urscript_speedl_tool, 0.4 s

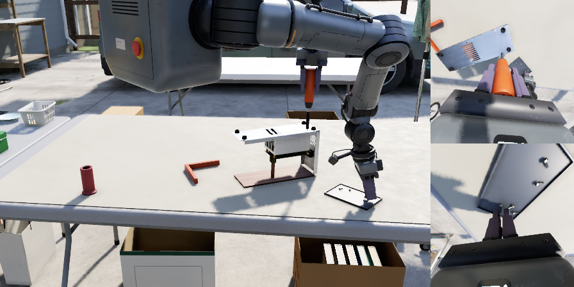R 461 613 1154, 25 97 -3, 10 0 100, 9. L 299 325 1347, 0 100 0, 98 0 -19, 35. Base. Camera 642, -1 36 93, 100 2 0

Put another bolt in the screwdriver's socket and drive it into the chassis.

speedl(in_tool([0.000, 0.000, 0.000, 0.00, 0.00, 0.00]), a=5) # right
rq_move(229) # right
speedl(in_tool([0.001, 0.000, 0.013, 0.00, 0.00, 0.00]), a=5) # left
rq_move(188) # left
set_base([0.000, 0.000, 0.000])
